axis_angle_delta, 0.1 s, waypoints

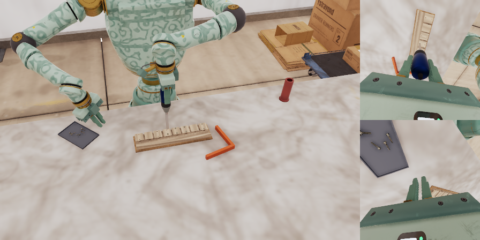R 406 -277 833, 0 34 -94, -69 68 25, 9. L 487 -17 985, 0 0 -100, -100 -1 0, 37. Base. Camera 1365 -165 1711, -71 16 -69, 22 98 0

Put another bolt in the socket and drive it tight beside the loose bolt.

right position: -2.1 -6.1 -0.3; rotation: -0.24 -0.23 0.94 46.1; gripper: 1.0
left position: 0.0 0.0 0.1; rotation: -0.64 -0.61 -0.46 0.1; gripper: 2.7
base: 0.0 0.0 0.0
